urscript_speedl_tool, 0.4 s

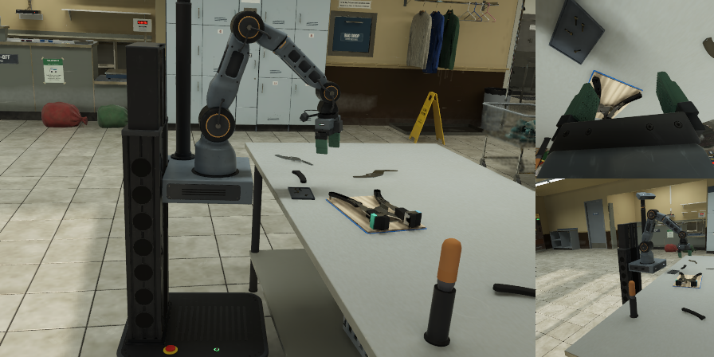R 227 412 1763, 9 100 0, 51 -5 86, 90. Base. Camera 567, 1 29 96, 100 -5 0

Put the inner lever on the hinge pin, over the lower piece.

speedl(in_tool([-0.030, -0.040, 0.001, 0.01, 0.00, 0.11]), a=5)
rq_move(12)
set_base([0.046, 0.002, 0.230])
